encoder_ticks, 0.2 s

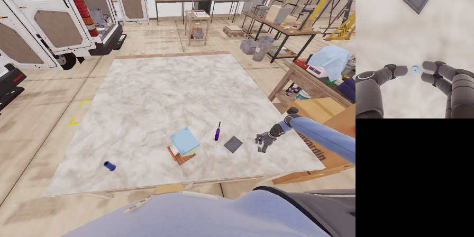R joints 9 70 -32 86 -66 -18 110, 528 -724 21, 1 0 -100, 94 -35 0, 30, tips 0 -27 159, 15 25 160, -15 26 160. Torso joints 909. Base. Head -4 51. Camera 130 -16 959, 62 -4 -78, -7 -100 -1
2153,2848,1683,3025,1297,1845,3295,30,0,-27,159,15,25,160,-15,26,160,909,0,0,2048,2005,2632

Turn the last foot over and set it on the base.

2154,2843,1681,3020,1299,1836,3298,30,0,-26,159,15,25,160,-15,25,160,909,0,0,2048,2006,2632
